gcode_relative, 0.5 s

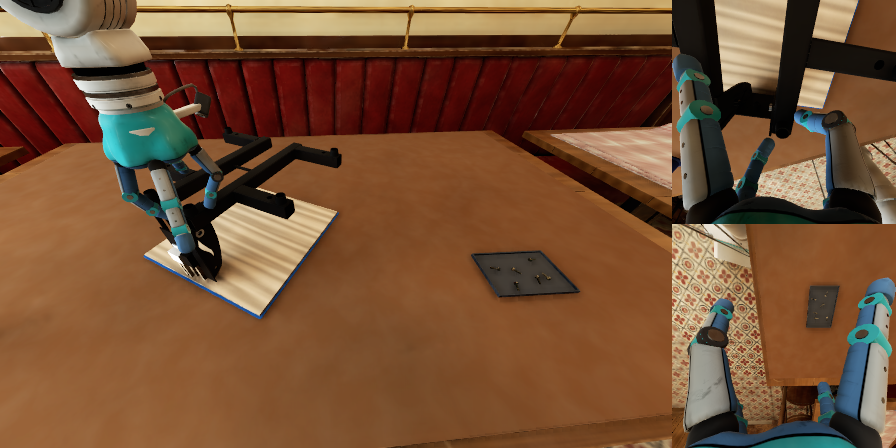R 351 -295 1071, 0 1 -100, 87 -49 -1, 126, tips 0 -73 123, 95 0 110, 0 72 124, -92 0 112. L 357 269 931, 0 0 -100, 64 -77 0, 36, tips 0 24 124, 95 0 110, 0 -25 123, -96 0 109. Base. Head 12 42. Camera 158 17 1120, 73 16 -67, 21 -98 0

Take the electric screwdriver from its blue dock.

T1 G91 G1 X4.9 Y3.0 Z11.5 A0.0 B0.1 C-3.0 S124.8
T1 M100 (thumb) 0.0 7.1 -0.1
T1 M100 (middle) 0.0 -4.9 0.1
T2 G91 G1 X-1.1 Y2.5 Z15.5 A0.0 B0.0 C0.0 S36.3
